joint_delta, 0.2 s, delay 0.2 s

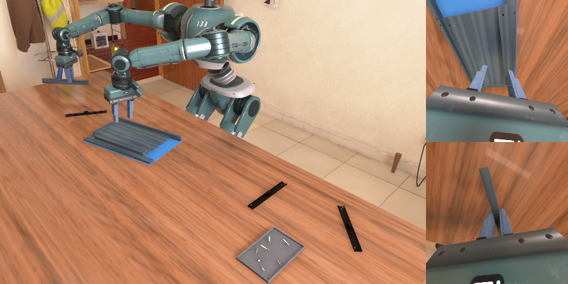R joints 99 62 -110 76 -81 79 64, 503 -443 75, 1 4 -100, 79 62 3, 12. L joints 103 28 -110 72 -68 73 125, 566 144 116, 1 -15 -99, 100 -7 3, 42. Torso joints 299. Base. Camera 1096 1151 647, -60 -62 -50, -73 69 2

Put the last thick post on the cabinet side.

R515510531607580496463488 L490539594567539482246500 T501
